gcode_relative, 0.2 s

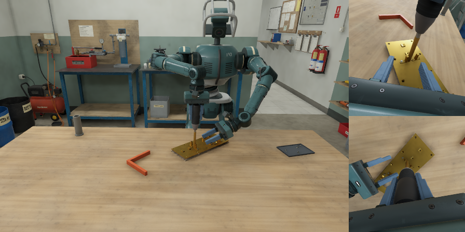R 570 -176 944, 1 0 -100, 5 -100 0, 37. L 572 -120 830, 12 -89 -44, -99 -13 0, 56. Base. Camera 1585 -283 1347, -93 1 -37, 0 100 0

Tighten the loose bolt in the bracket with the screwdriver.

T1 G91 G1 X0.0 Y0.0 Z0.0 A0.0 B0.0 C0.0 S27.2
